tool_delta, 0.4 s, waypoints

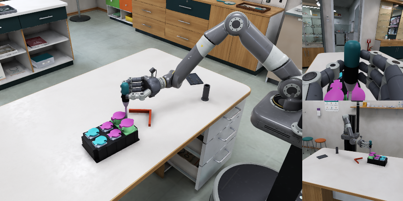R -109 671 1025, -87 0 -50, -50 1 87, 29, tips 0 -30 176, 30 23 178, 0 23 178, -30 23 178. Base. Camera 915, 1 57 82, 100 -1 0

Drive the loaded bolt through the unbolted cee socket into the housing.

R498497500500500500485t500525492i500489497m500483494r500488496
